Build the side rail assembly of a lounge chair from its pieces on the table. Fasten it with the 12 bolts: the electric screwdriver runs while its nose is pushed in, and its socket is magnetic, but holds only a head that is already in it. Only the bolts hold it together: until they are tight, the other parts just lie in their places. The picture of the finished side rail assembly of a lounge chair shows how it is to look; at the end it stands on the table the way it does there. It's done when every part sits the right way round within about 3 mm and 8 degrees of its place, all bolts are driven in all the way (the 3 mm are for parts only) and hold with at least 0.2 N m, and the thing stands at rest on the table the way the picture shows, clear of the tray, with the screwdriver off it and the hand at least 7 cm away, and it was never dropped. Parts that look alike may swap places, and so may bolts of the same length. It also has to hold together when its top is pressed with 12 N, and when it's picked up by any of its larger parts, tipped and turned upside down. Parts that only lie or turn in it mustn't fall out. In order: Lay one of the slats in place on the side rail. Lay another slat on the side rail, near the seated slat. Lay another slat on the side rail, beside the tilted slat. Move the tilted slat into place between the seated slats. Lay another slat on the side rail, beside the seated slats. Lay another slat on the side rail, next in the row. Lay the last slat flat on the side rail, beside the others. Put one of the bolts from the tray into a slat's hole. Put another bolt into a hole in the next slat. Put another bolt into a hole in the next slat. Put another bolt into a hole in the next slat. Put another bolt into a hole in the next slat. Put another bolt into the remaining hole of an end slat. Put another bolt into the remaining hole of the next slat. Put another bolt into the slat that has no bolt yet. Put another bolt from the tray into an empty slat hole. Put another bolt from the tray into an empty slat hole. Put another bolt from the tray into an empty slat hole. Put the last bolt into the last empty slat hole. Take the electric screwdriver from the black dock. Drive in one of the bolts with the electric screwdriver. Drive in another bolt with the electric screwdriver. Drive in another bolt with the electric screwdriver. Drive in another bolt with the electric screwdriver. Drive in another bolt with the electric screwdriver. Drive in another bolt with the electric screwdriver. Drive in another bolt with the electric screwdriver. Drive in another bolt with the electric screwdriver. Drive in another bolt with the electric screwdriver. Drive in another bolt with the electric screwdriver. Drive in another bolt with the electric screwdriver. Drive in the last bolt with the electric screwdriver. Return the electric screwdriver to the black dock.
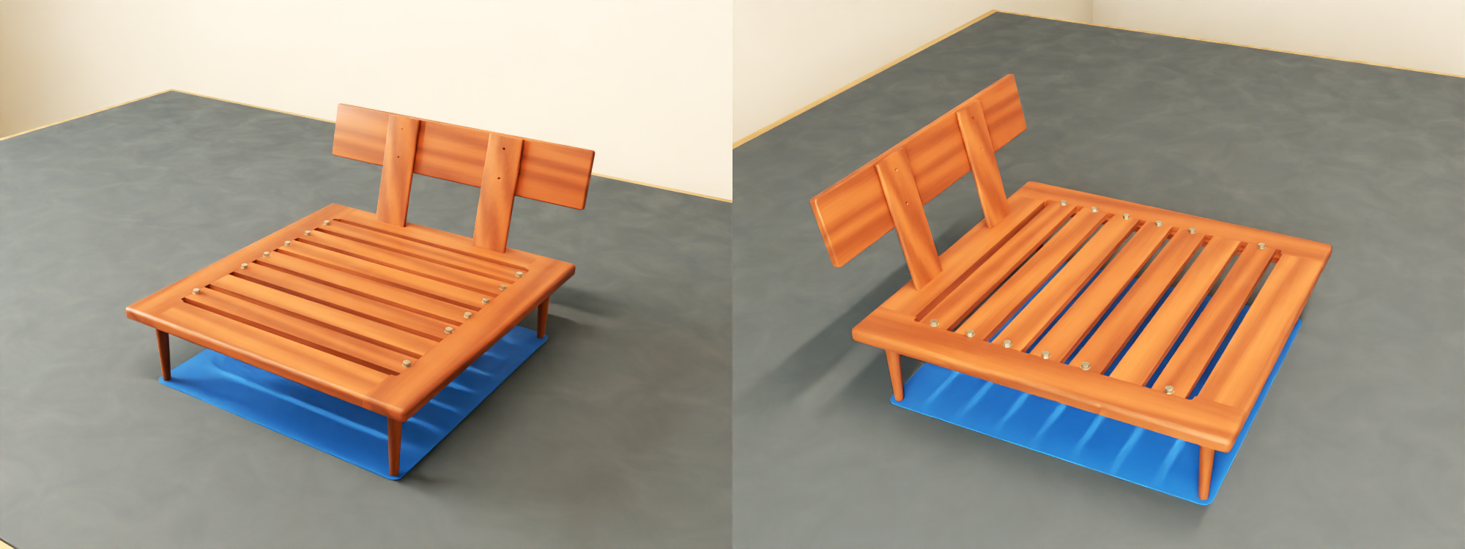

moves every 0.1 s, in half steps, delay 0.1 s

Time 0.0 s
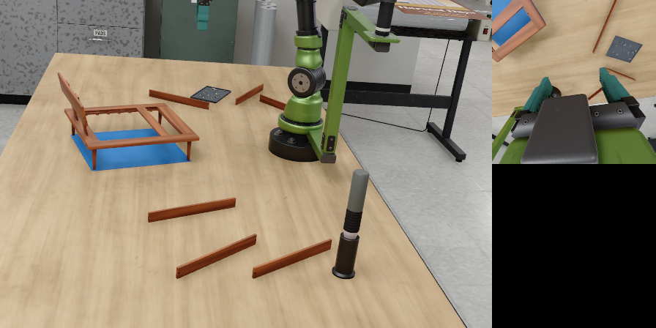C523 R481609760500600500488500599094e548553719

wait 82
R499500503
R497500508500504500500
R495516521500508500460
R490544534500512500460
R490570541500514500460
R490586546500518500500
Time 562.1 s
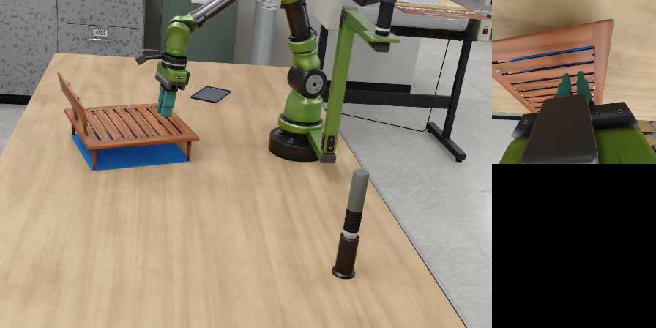C523 R465654689492600496546500411015e536556704

R521494606511498481500
R519498607511498483507
R517500608511498483500
R516498606511496481500
R516498606511496481500e473510523
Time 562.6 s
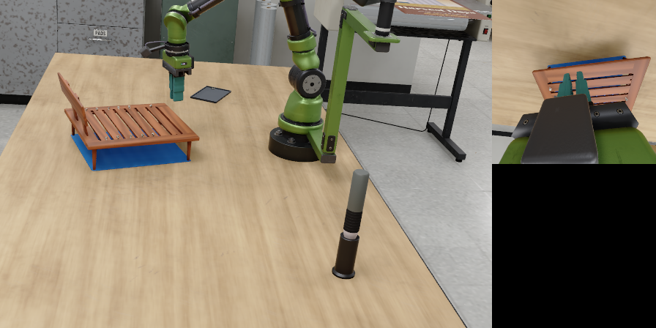C523 R471652719508600505548501412012e532556709

R519500607511498481500
R521500606511498481500
R519498607511498483500
R520500609513496482500
R521504608512496480500
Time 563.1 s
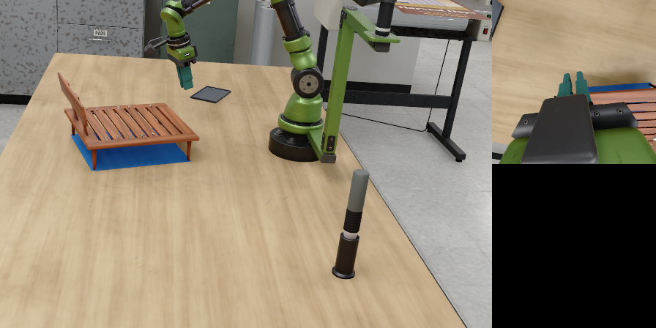C523 R476652748525596515551501414012e524560715

R521504608511498481500
R522502610511498483500
R522502610513496482500
R521502608513496482500
R521504608511498483500
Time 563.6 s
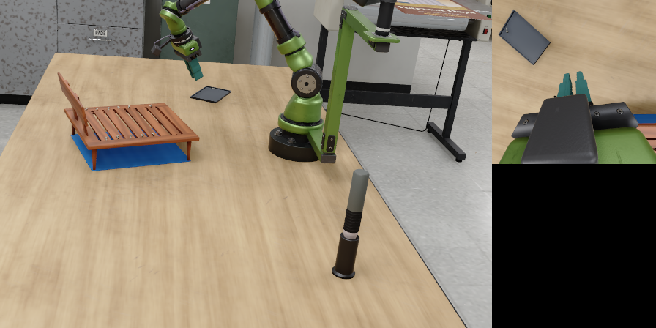C523 R482653778541587526553500415012e513568723

R523506607511498483500
R521510608511496483500
R519512607512496485500
R520514604512496485500
R520514602512496485500e475554553
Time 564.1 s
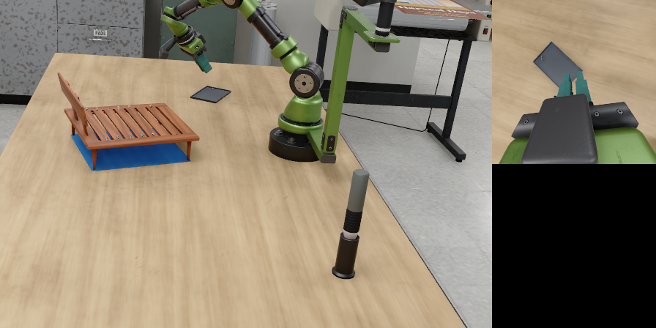C523 R488655808554576536555500417012e503581735

R518520601512498485500
R514526598512498485500
R511530587510496488500
R508530572509496491500
R505526549507498492500
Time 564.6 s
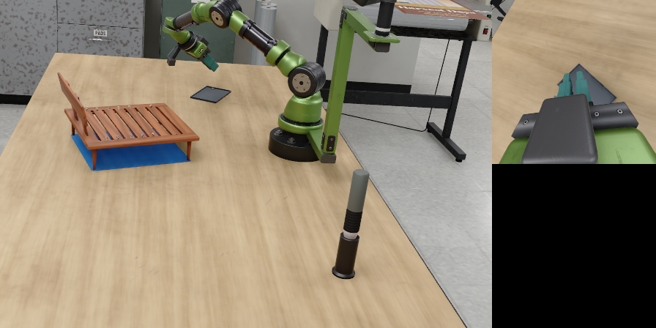C523 R493661833563565543557500418012e498599749

R503522528504498495500
R502512513
R499504503
hold
hold
